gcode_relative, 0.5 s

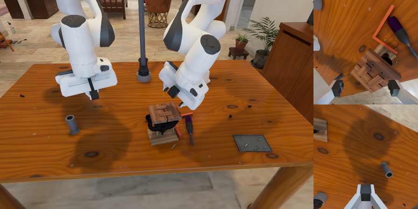R 519 -201 238, -1 0 -100, 37 -93 0, 0. L 508 122 214, -30 -29 -91, 65 64 -42, 80. Camera 1118 3 669, -78 6 -63, 7 100 1

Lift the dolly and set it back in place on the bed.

T1 G91 G1 X0.0 Y0.0 Z0.0 A0.0 B0.0 C0.0 S1.5
T2 G91 G1 X8.2 Y-21.9 Z-1.2 A5.8 B-11.0 C-16.2 S80.0
